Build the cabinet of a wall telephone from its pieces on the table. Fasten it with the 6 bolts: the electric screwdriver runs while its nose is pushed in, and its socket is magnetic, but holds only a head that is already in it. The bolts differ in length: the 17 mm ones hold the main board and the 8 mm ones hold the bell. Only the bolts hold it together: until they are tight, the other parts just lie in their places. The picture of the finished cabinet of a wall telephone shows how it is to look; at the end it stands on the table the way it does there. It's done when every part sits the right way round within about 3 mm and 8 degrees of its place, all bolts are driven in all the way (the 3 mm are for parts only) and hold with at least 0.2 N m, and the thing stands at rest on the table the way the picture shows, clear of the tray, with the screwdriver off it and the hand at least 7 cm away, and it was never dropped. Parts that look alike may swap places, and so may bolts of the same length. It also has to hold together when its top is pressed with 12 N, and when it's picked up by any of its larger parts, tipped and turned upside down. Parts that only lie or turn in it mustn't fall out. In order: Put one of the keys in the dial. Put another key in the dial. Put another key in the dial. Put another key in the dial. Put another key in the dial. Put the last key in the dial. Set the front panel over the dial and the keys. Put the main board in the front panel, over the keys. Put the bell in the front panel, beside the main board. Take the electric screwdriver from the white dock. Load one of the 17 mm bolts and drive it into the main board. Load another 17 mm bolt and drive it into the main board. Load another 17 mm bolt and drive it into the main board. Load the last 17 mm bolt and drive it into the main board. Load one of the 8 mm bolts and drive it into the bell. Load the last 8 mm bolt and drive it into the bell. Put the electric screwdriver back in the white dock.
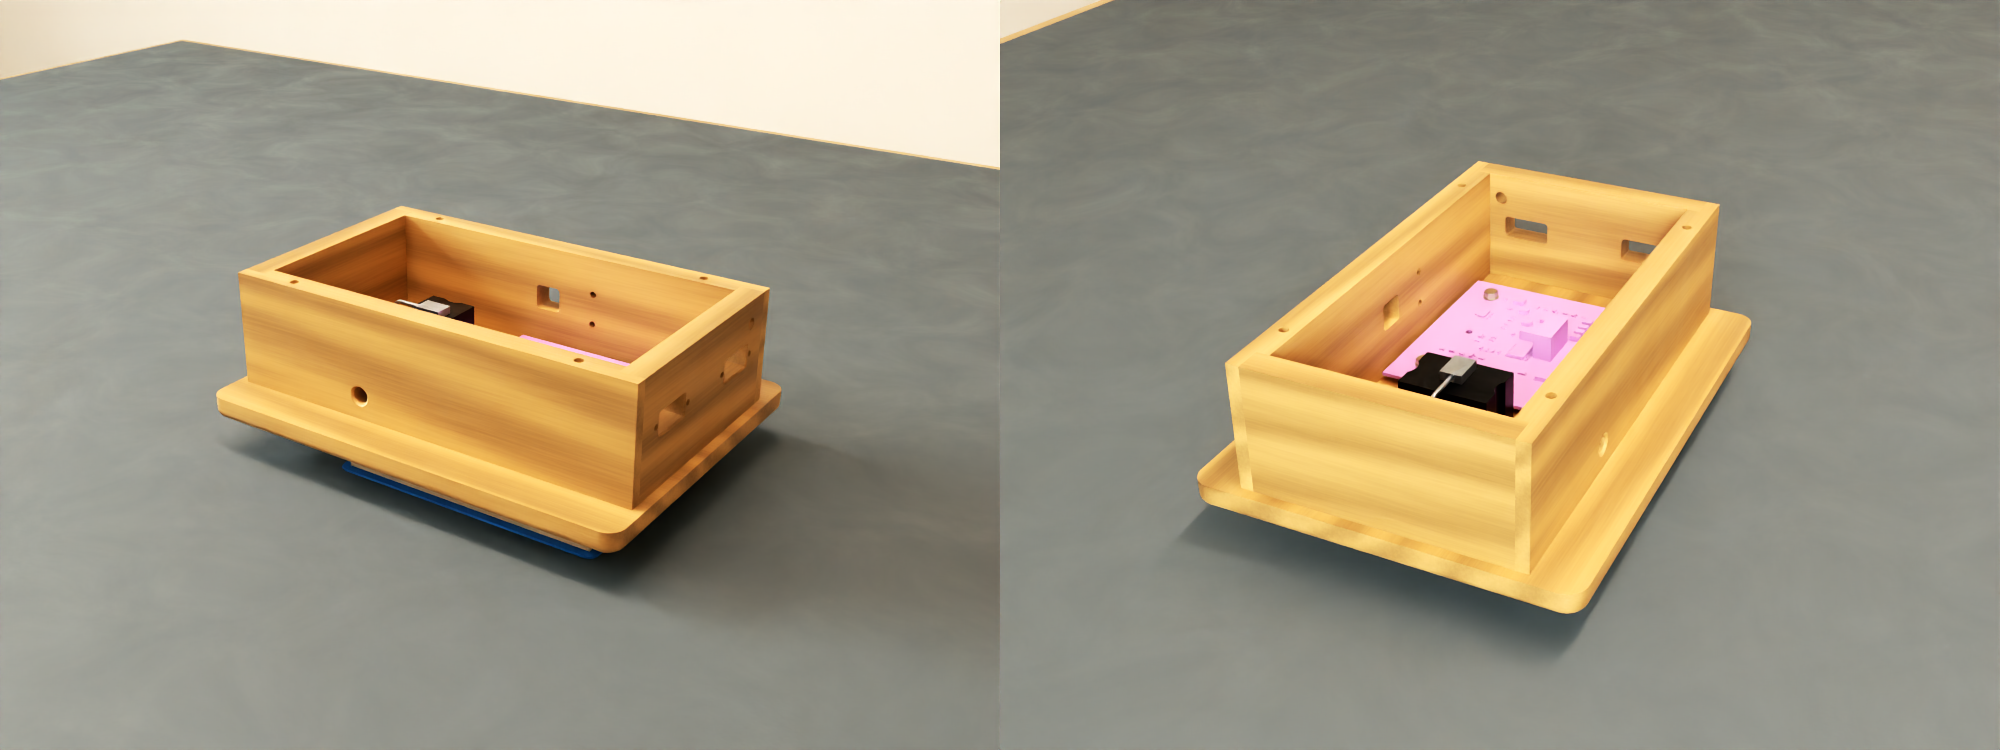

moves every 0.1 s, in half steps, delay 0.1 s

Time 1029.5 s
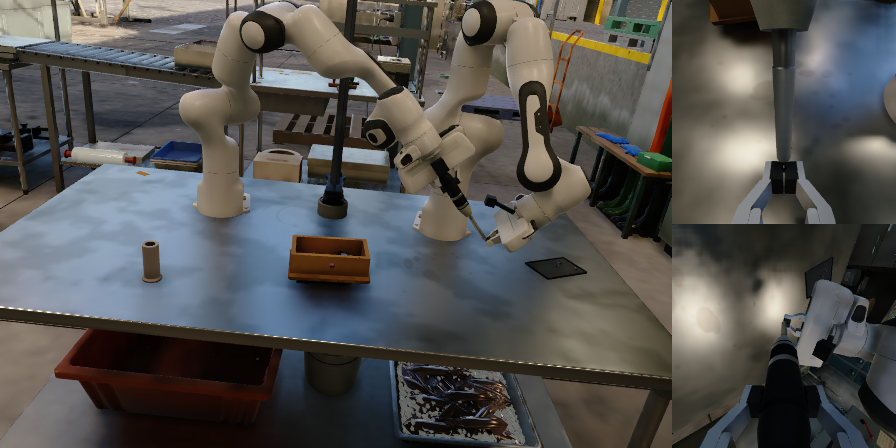C524 R586612582564576490577437511034e462527626 L614648578431572510515500599002e609512627

R503502499
R504504500
R506506499
R508508498
R508512498
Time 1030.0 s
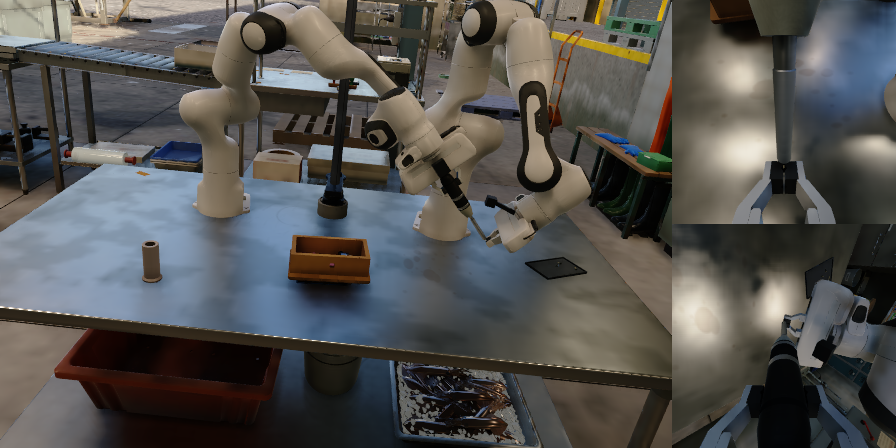C524 R586613582563577490577437511034e462527626 L615648578432572510514500599002e609512626

hold
R504506500499502497500
R500500500
R497498501
R498498499
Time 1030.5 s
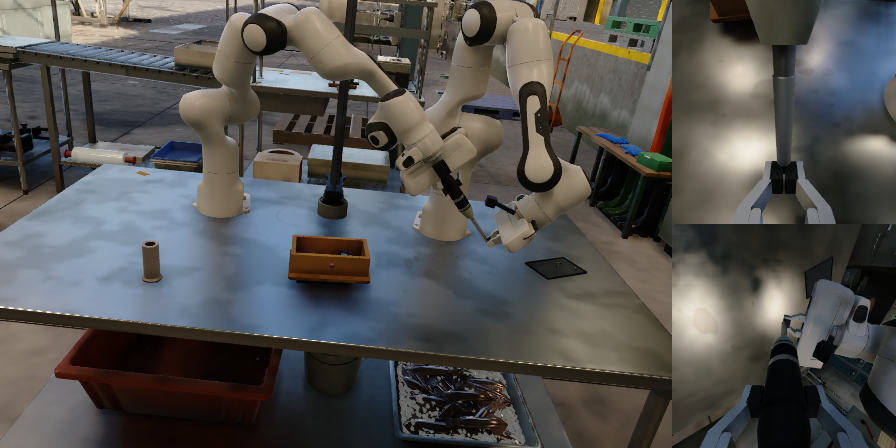C524 R587613582564576490577437510034e463528626 L615648578432572510514500599001e609512626

hold
hold
hold
hold
hold
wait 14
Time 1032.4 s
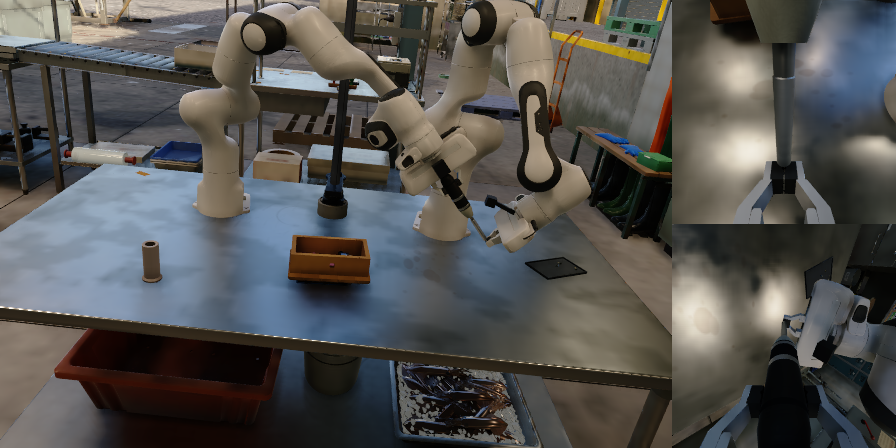C524 R586613582564576490577437510034e462527626 L615648578432572510514500599001e609512626

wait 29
L497500501500500500514
L497500501500500500513
hold
hold
hold
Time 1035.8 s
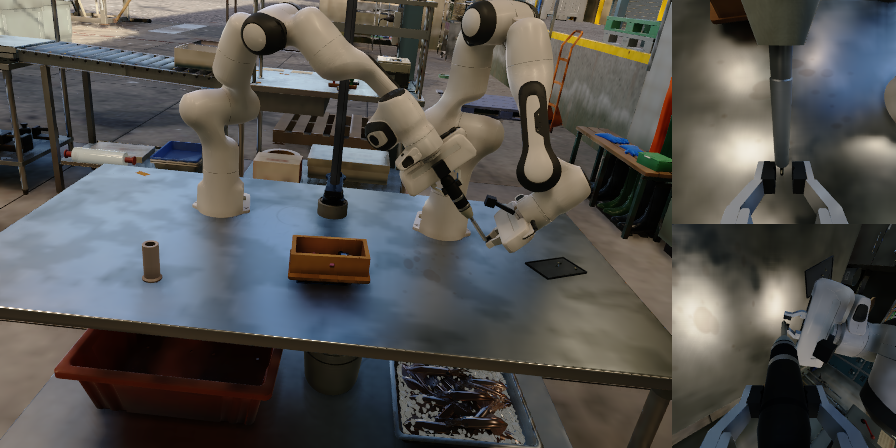C524 R586613581564576490577437510034e463528626 L614648578432572510514500599014e609512626

hold
R500498500
hold
hold
hold
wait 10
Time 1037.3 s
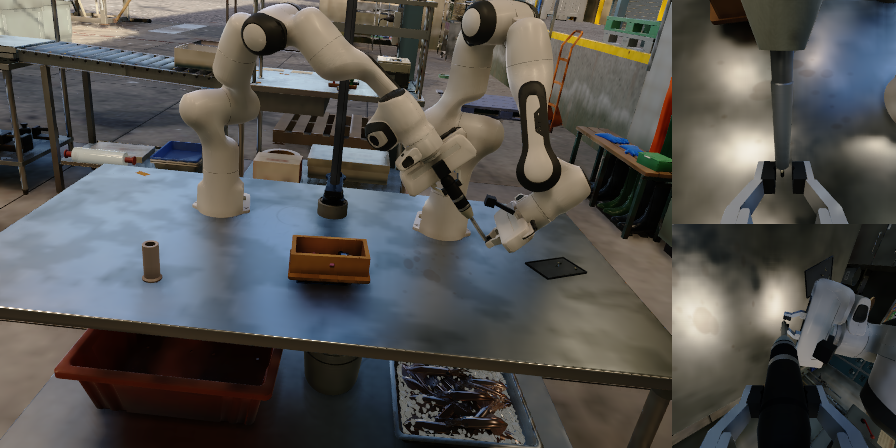C524 R587613581564576490577437510034e463528626 L614648578432572510514500599014e609512627

hold
hold
hold
hold
hold
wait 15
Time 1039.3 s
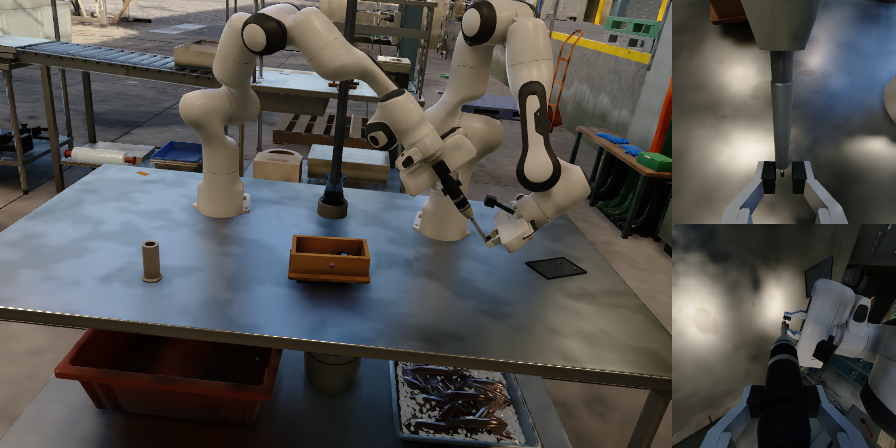C524 R587613581564576490577437510034e463528626 L614648578432572510514500599014e609512627

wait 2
R494492501 L506496499
R487484502500498500500 L515490498503498499500
R477476500499496502500 L528484496508492495500
R464472497497494505500 L542484497512484491500
R450462497492490509500 L558484498518476485500
R439456495492486514500 L571486499524468480500
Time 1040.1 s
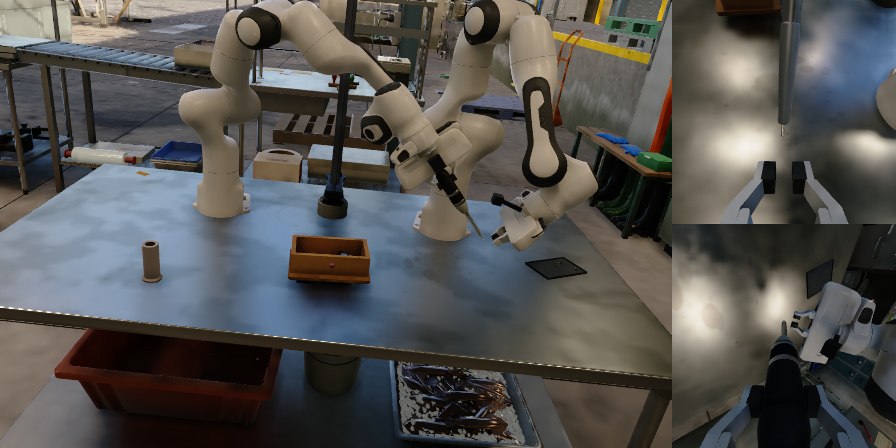C524 R582609581563577490578438513034e458524628 L620645577433574510508494599014e611511630

R427454493490482517500 L581492503530458474500
R414458487489478521500 L587500507532450471500
R406462489488474523500 L591510512531446470500
R400466487487472525500 L591516516531446470500
R397474488489470526500 L589518520529444468500
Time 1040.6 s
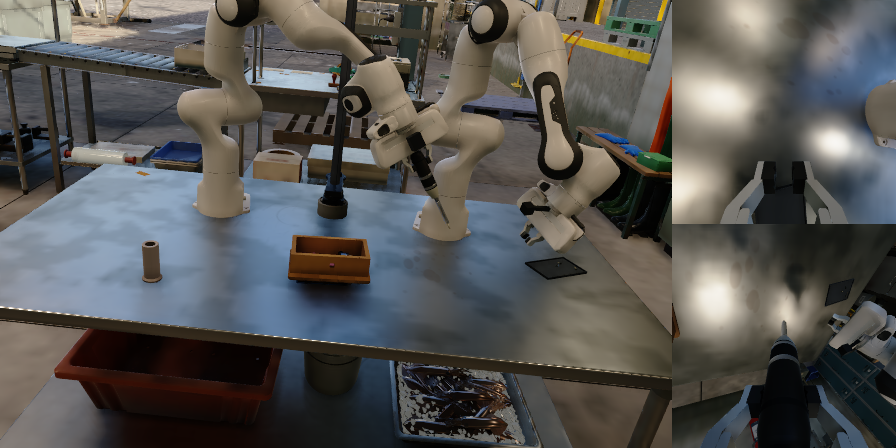C524 R561598579551586492582454534034e444514639 L642644579449585508464470588014e614511633

R397482488490470527500 L586520525524442468500
R397490488490470527500 L584524528522440469500e491510461
R396494485491468525500 L584528528519440469500
R395498487494468525500 L583532530516440470500
R395502492496468526500 L578536534513438471500
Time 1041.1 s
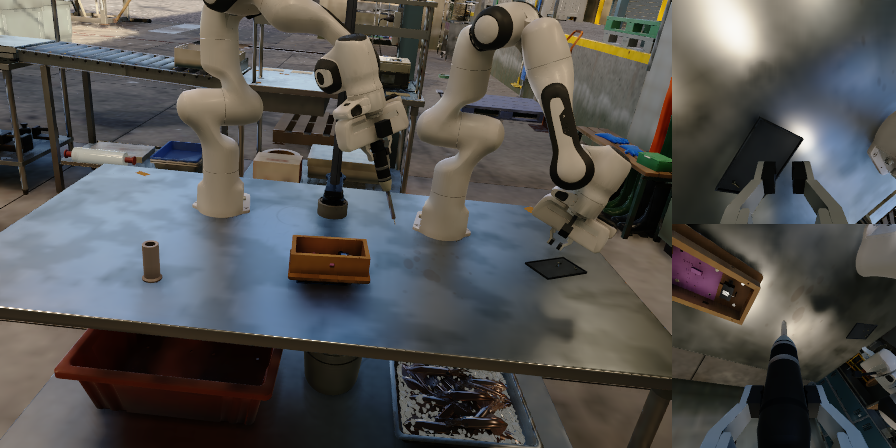C524 R533594576531595495576478561034e433509653 L665650585470595506416471546014e612513623

R395510492496468526500 L572542535509438470500
R396518490499468525500 L567546532506440471500
R405528491500470523500 L556548527506446475500
R416534491500474519500 L545546523504454479500
R434544492499480516500 L532544520501466484500
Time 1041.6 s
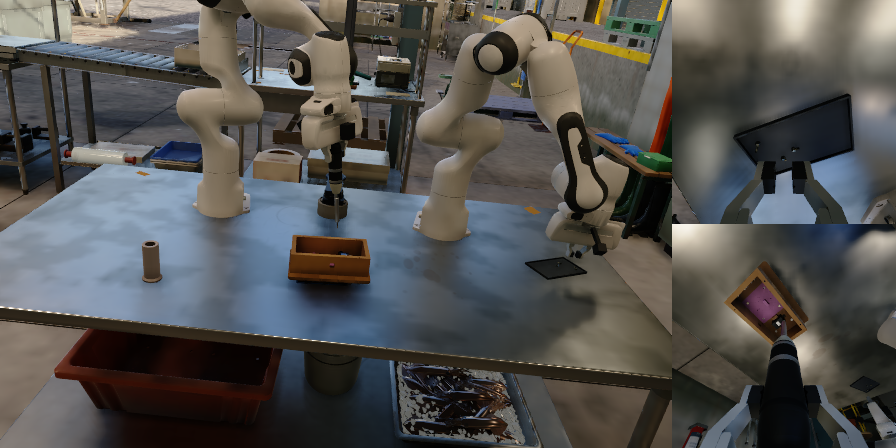C524 R506598574511599498557495582034e428508661 L684661593492600504401492491014e613523603

R453550492502486513500 L526540516500478488500
R472552497502490508500 L514534508500488493500
R484548499 L502526504
R493540500499498502500 L499514502
R497534501
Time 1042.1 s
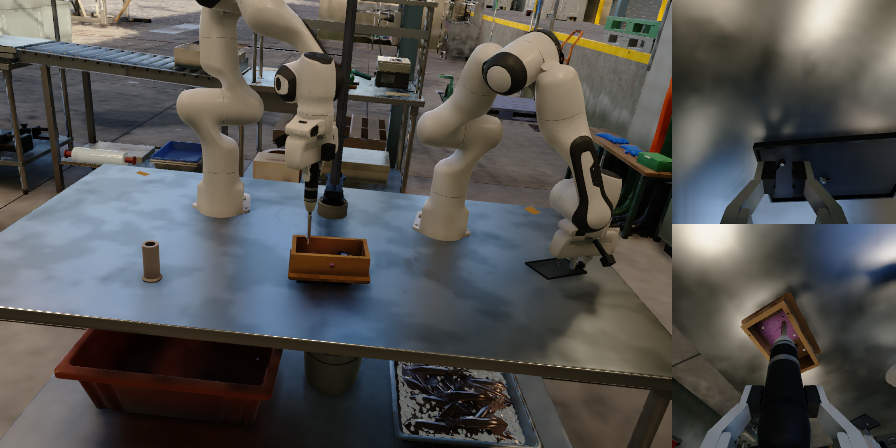C524 R495611572502600499546500589034e428508658 L690670596500600504404501471014e618532594

R500522500 L500502500
hold
hold
hold
hold
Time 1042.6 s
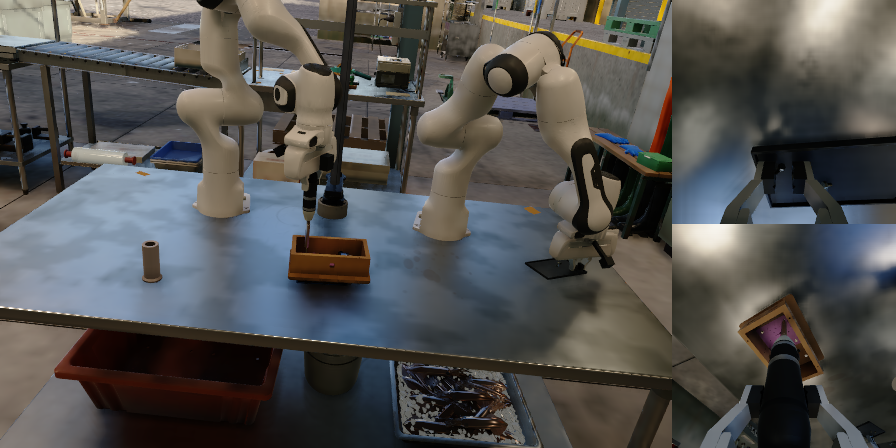C524 R494616572501600499546500589034e429509655 L690671597500600504404501472014e619532594

hold
hold
hold
hold
hold
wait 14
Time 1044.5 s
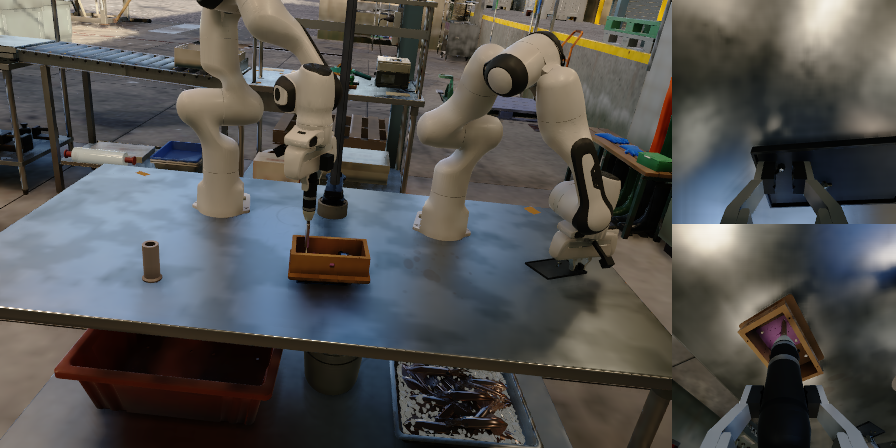C524 R494616572501600499546500589034e429509655 L690671596500600504404501472014e619532594

hold
hold
hold
hold
hold
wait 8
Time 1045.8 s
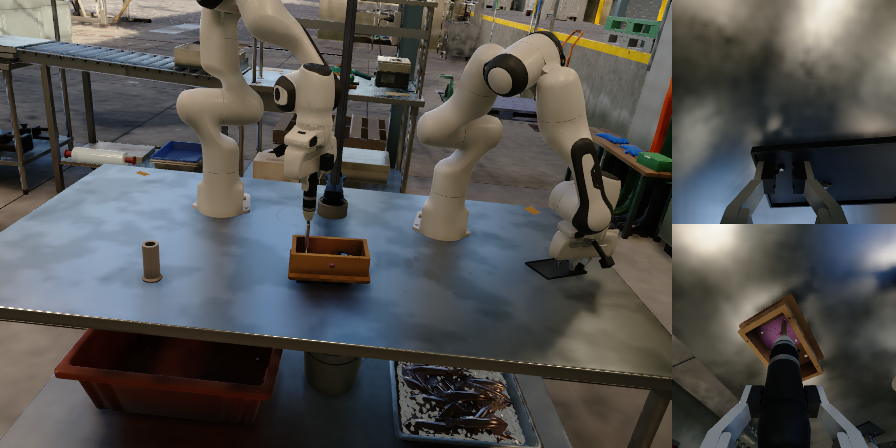C524 R494616572501600499546500589034e429509655 L690671596500600504404501472014e619532594

hold
hold
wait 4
R500500500
R503504499
R503508499
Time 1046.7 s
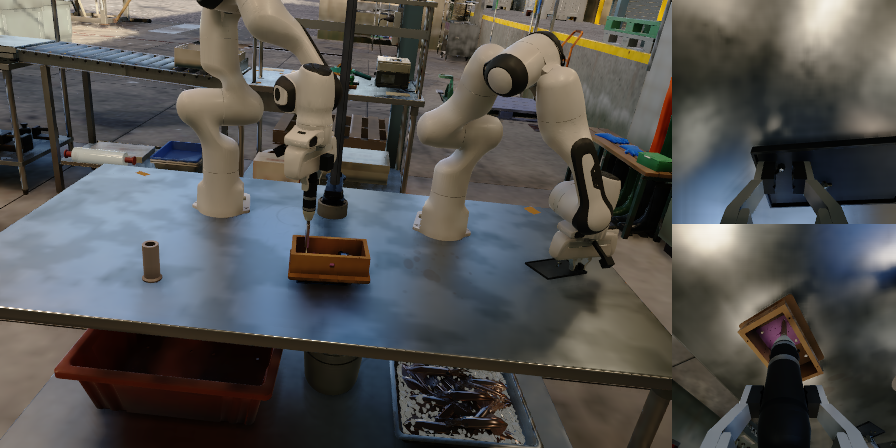C524 R494616572501600499546500589034e429509655 L690671596500600504404501472014e619532594

R503506499
hold
R500498500
hold
hold
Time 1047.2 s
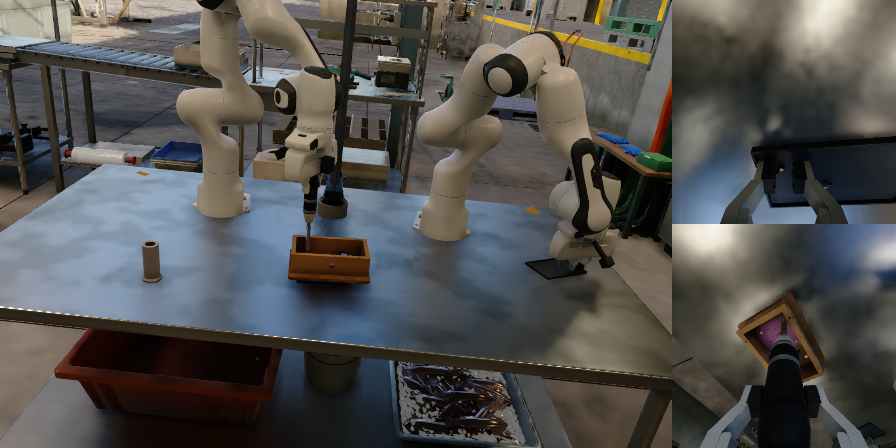C524 R495618572501600499546500589034e430509654 L690671596500600504404501472014e619532594

hold
hold
hold
hold
R498498499
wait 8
R501498503
hold
hold
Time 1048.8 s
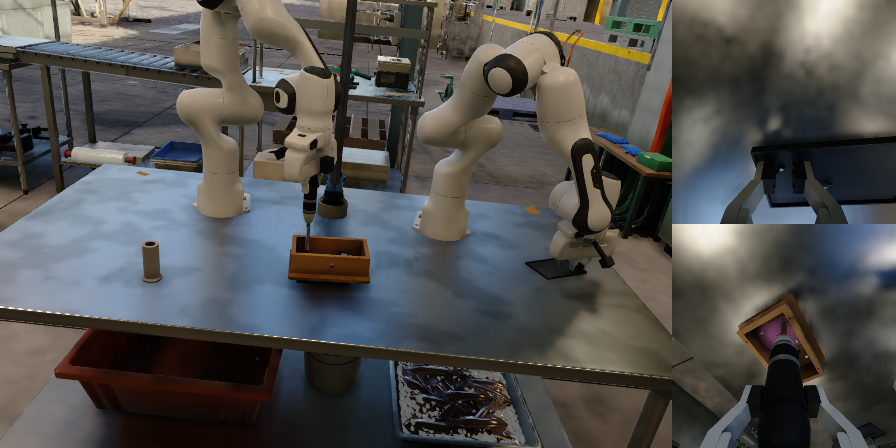C524 R495618572501600499546500589034e430509654 L690671596500600504404501472014e619532594

hold
hold
hold
hold
hold
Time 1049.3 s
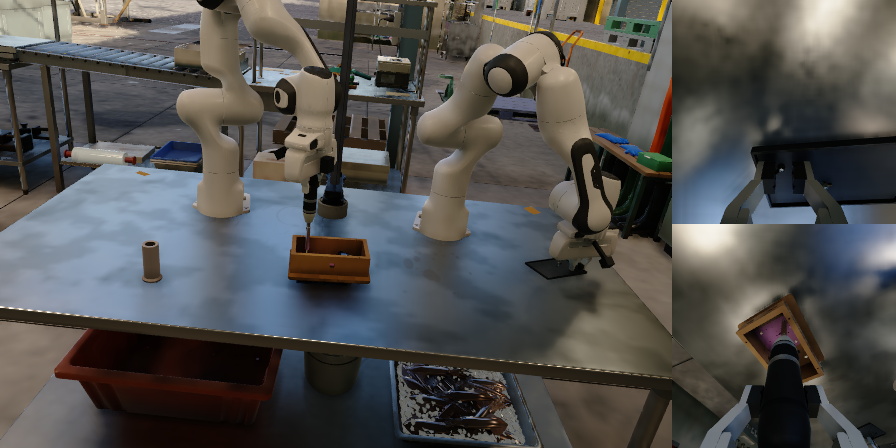C524 R495618572501600499546500589034e430509654 L690671596500600504404501472014e619532594

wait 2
R500500500
R500502500
R500502500
R500500500
R500500500
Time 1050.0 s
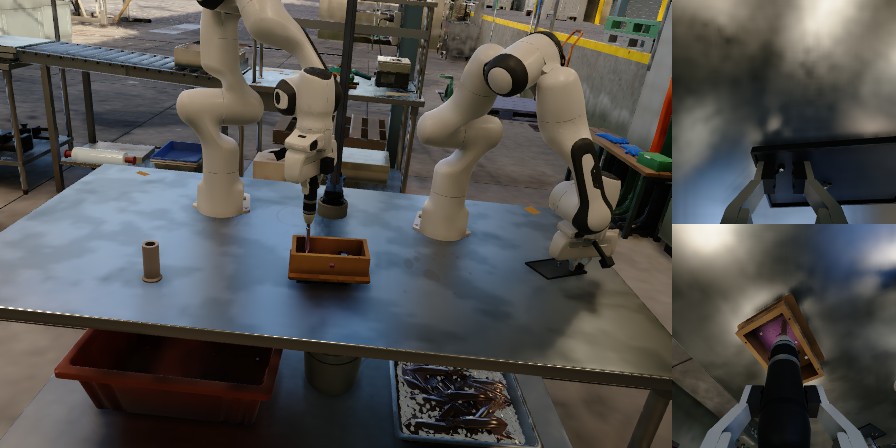C524 R495618572501600499546500589034e430509654 L690671596500600504404501472014e619532594

hold
R500500500
hold
hold
hold
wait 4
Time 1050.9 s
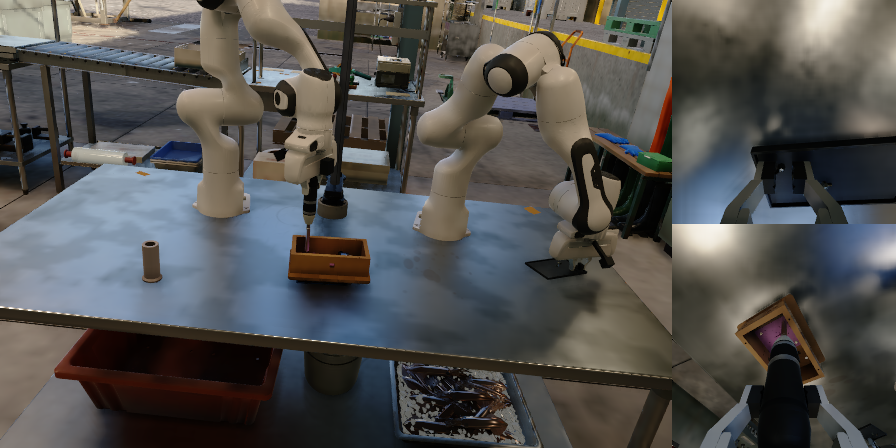C524 R495619572501600499546500589034e430509654 L690671596500600504404501472014e619532594

hold
hold
hold
hold
hold
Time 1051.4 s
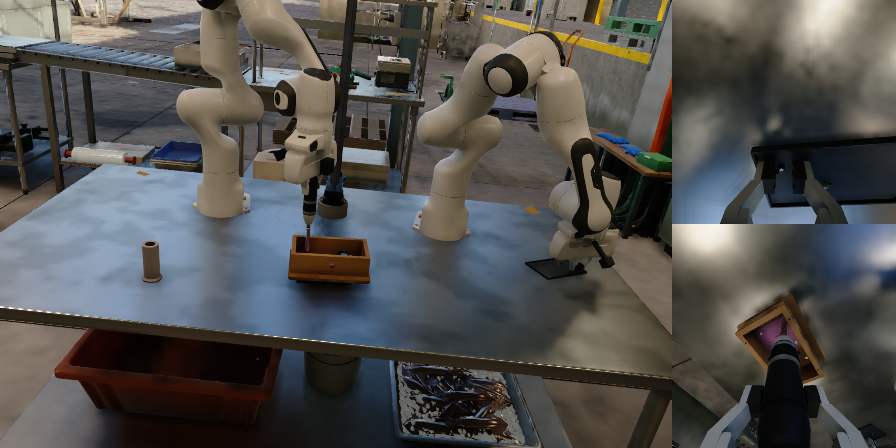C524 R495619572501600499546500589034e430509654 L690671596500600504404501472014e619532594

hold
hold
hold
hold
hold
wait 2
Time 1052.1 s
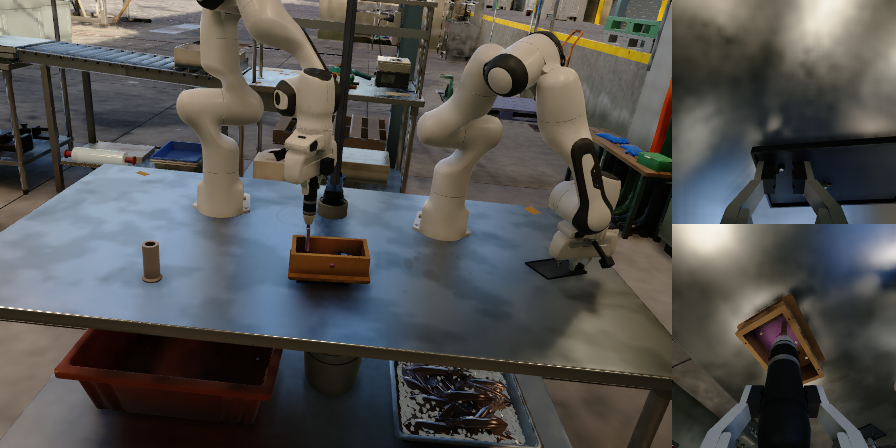C524 R495619572501600499546500589034e430509654 L690671596500600504404501472014e619532594

hold
hold
hold
hold
hold
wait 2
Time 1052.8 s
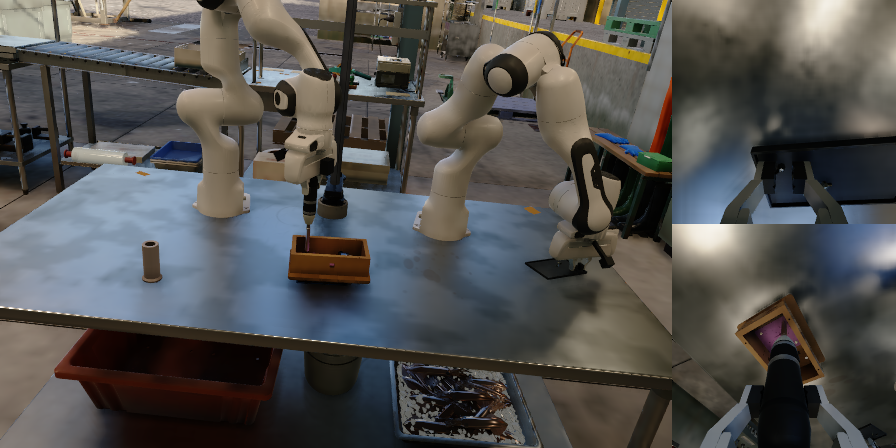C524 R495619572501600499546500589034e430509654 L690671596500600504404501472014e619532594

hold
hold
hold
hold
hold
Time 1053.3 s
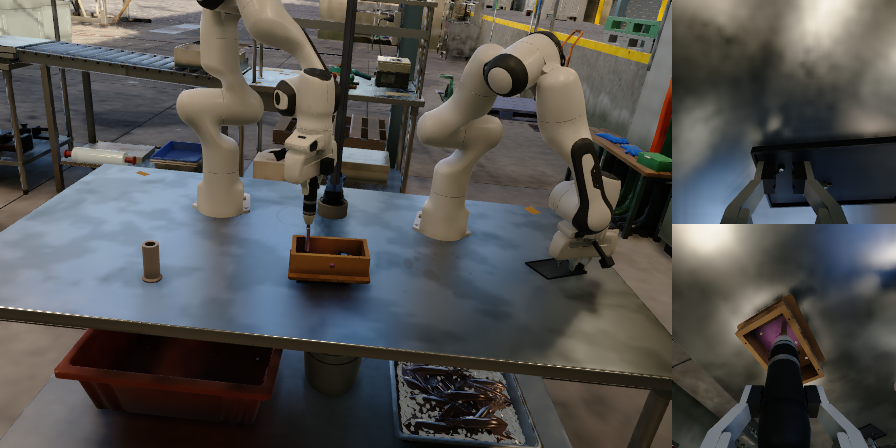C524 R495619572501600499546500589034e430509654 L690671596500600504404501472014e619532594

hold
hold
hold
hold
hold
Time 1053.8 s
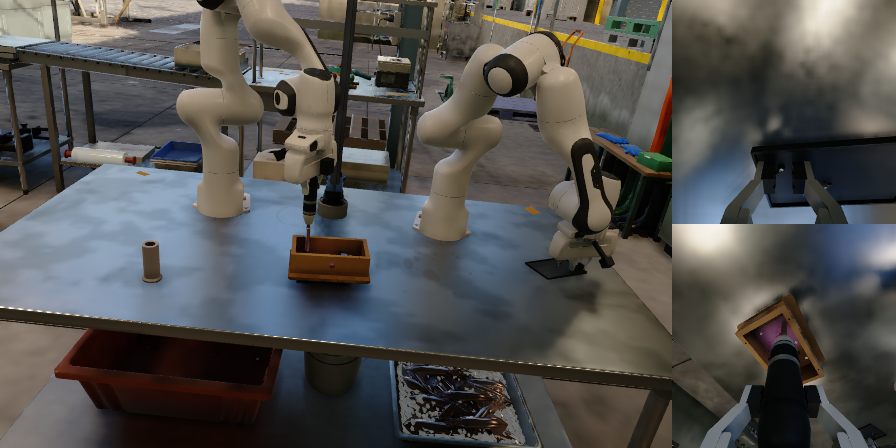C524 R495619572501600499546500589034e430509654 L690671596500600504404501472014e619532594

hold
hold
hold
hold
hold
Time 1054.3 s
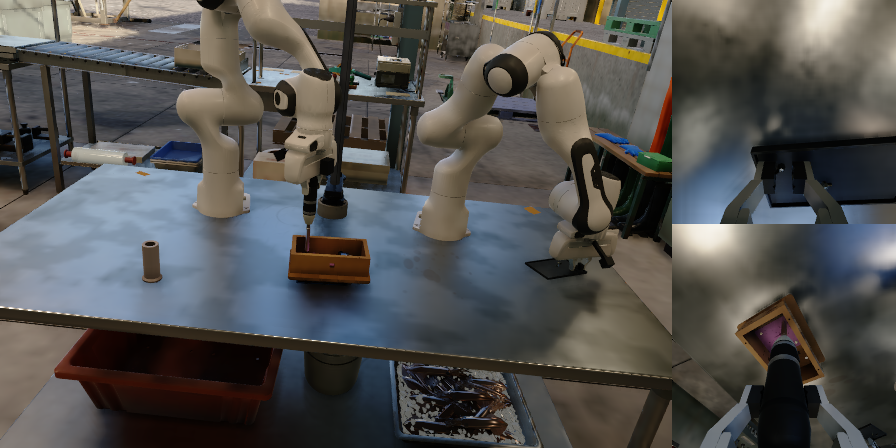C524 R495619572501600499546500589034e430509654 L690671596500600504404501472014e619532594

hold
hold
hold
hold
hold
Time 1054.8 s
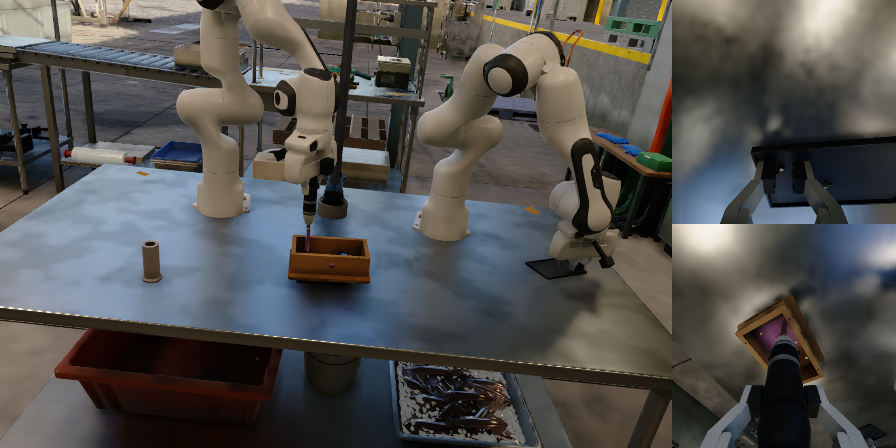C524 R495619572501600499546500589034e430509654 L690671596500600504404501472014e619532594

hold
hold
hold
R500500500
R500502500
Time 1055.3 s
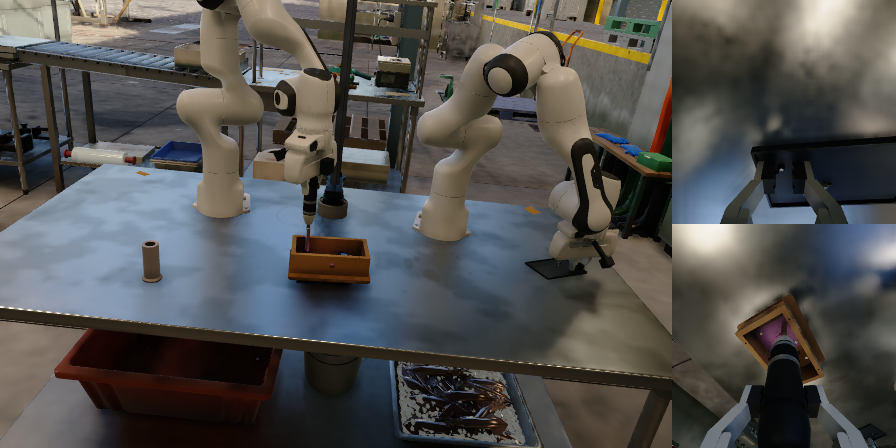C524 R495619572501600499546500589034e430509654 L690671596500600504404501472014e619532594

R500504500
R501502498
R500502500
R500502500
hold
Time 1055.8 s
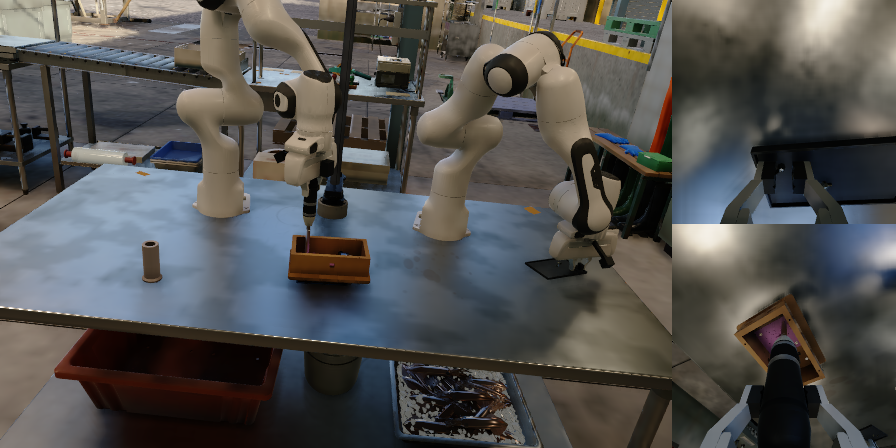C524 R495620572501600499546500589034e430509653 L690671596500600504404501472014e619532594

R500500500
hold
hold
hold
hold
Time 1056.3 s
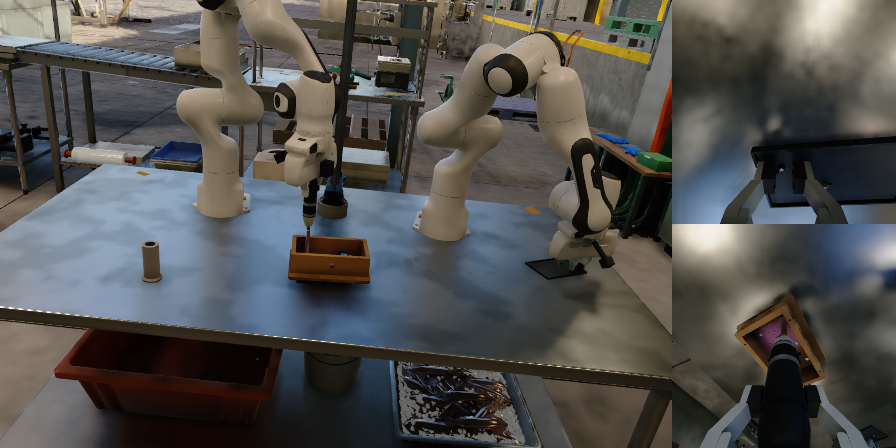C524 R495620572501600499546500589034e431509653 L690671596500600504404501472014e619532594

hold
hold
hold
R500502500
R500504500
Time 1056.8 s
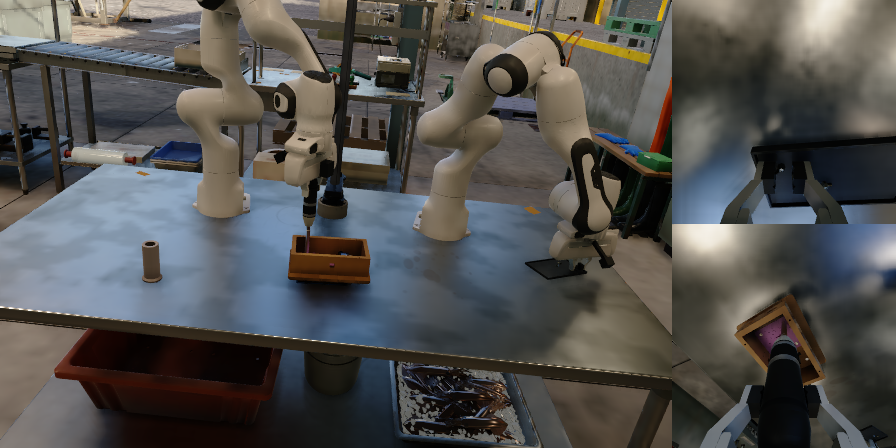C524 R495620572501600499546500589034e431509653 L690671596500600504404501472014e619532594

R500506500
hold
hold
R499504502
hold
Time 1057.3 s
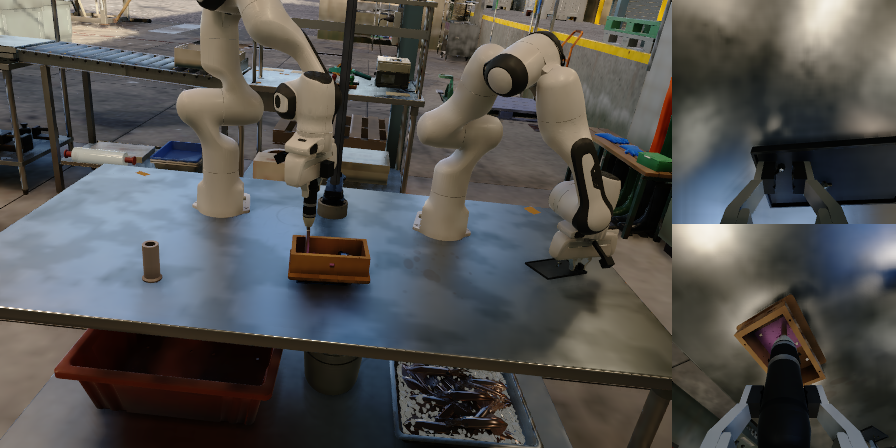C524 R495621572501600499546500589034e431509652 L690671596500600504404501472014e619532594

hold
R500506500
R500508500 L503500499
L504502498
L503504499
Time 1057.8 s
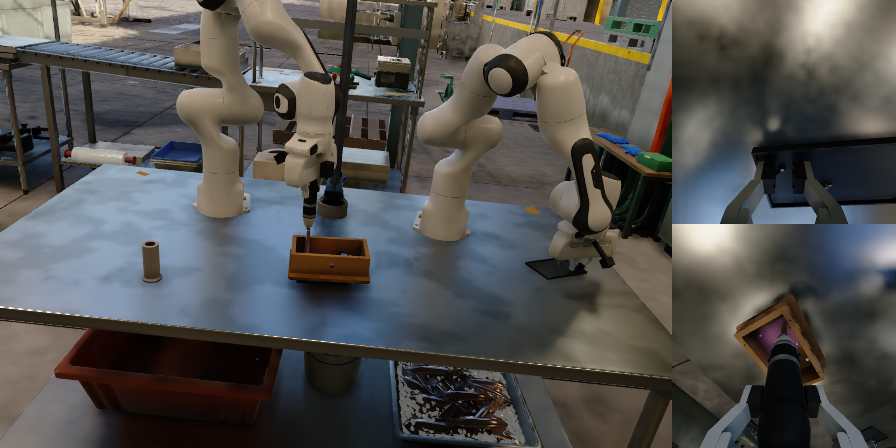C524 R495621572501600499546500589034e431509652 L690671596500600504404501472014e619532594

R499506502 L503504499
hold
hold
R500508500
hold
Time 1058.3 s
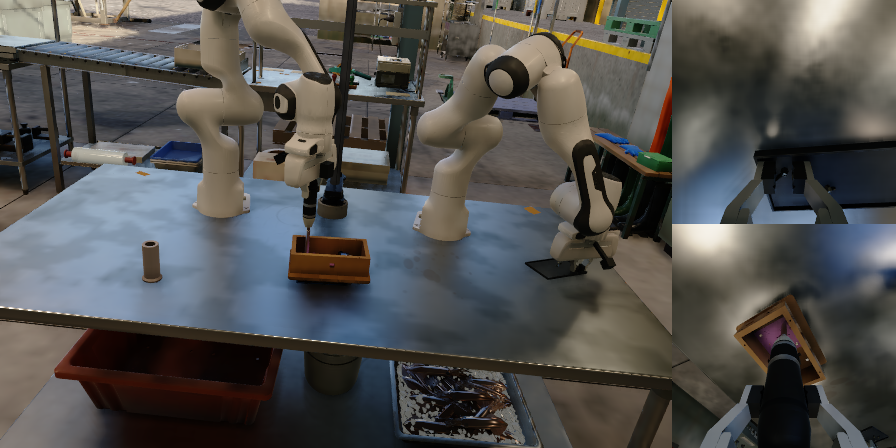C524 R495621572501600499546500589034e431509652 L691672596500600504404501472014e619533593

hold
R499506502 L500502500500500500486
hold
L500500500
R499508502
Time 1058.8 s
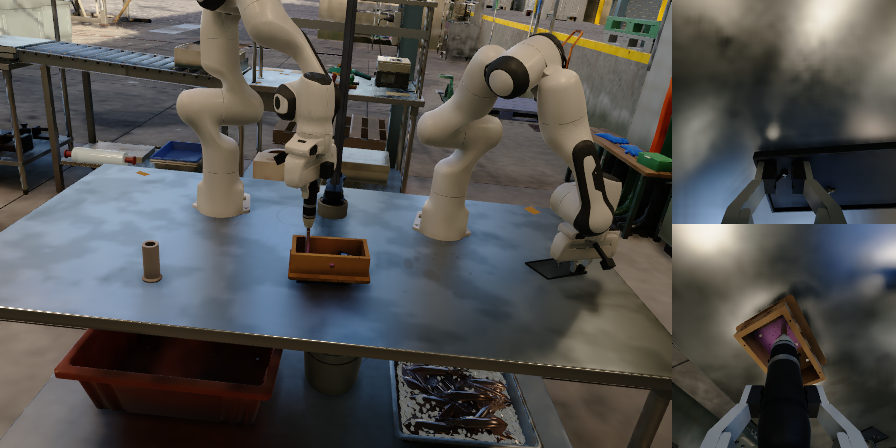C524 R495621572501600499546500589034e431509652 L691672596500600504404501472007e619533593

hold
hold
hold
hold
R500508500
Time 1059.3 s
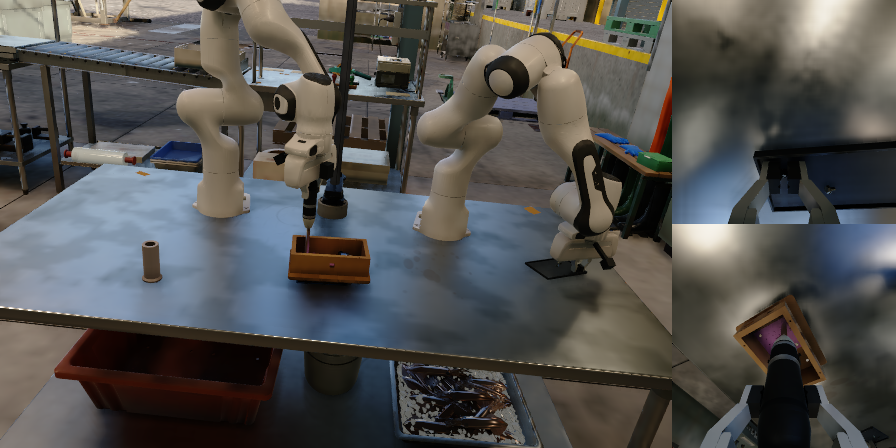C524 R495621572501600499546500589034e431509652 L691672596500600504404501472006e619533593

hold
hold
hold
hold
hold
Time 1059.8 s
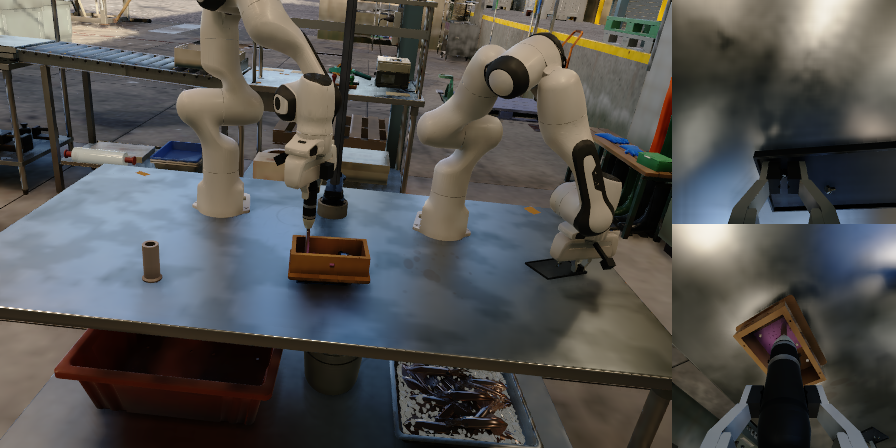C524 R495622572501600499546500589034e431509651 L691672596500600504404501472006e619533593

hold
hold
R499508502
hold
L497500501
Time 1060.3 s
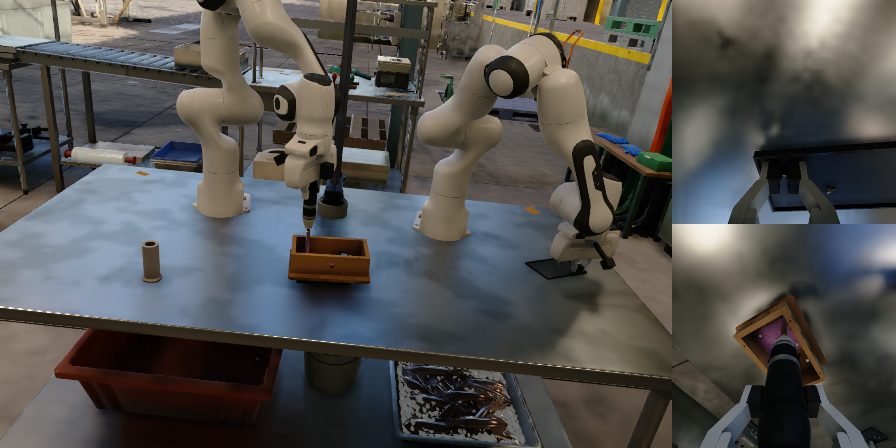C524 R495622572501600499546500589034e431509651 L691672596500600504404501472006e619533593

L494498499
L490498496
R500508500 L488500497
L487502499
L491502499
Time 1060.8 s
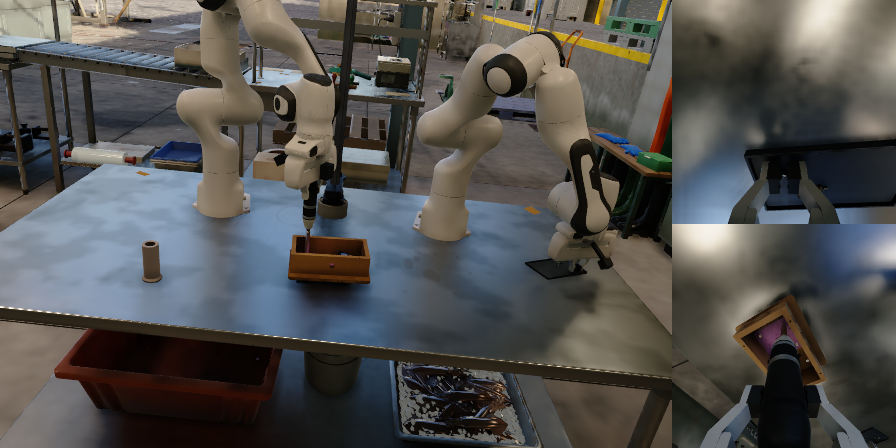C524 R495622572501600499546500589034e431509651 L688672596500600504404501472006e618533593

R499508502 L496502500500500500515
L499502502500500500510
hold
L500500500
hold
